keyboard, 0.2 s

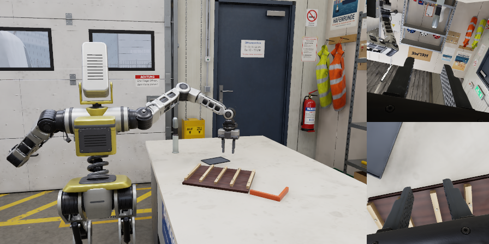R 250 443 1579, 0 100 -1, 94 0 -33, 44. L -558 329 1744, 98 -1 19, -19 0 98, 40. Base. Camera 1301, 0 17 98, 100 0 0

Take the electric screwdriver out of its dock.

-
